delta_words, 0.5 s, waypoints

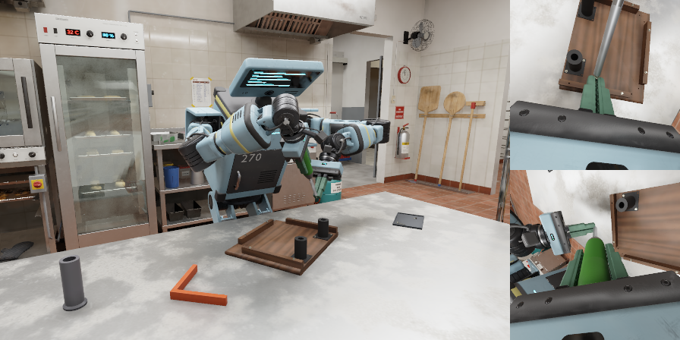R 150 167 950, 34 77 54, -34 64 -69, 33. L 209 285 1048, -36 76 -54, -84 -2 54, 2. Base. Camera 421, 0 19 98, 100 1 0

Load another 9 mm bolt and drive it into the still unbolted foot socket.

R away 1 tipaway 0 close 10 L left 3 up 6 near 5 tipaway 0 open 2 B500500500
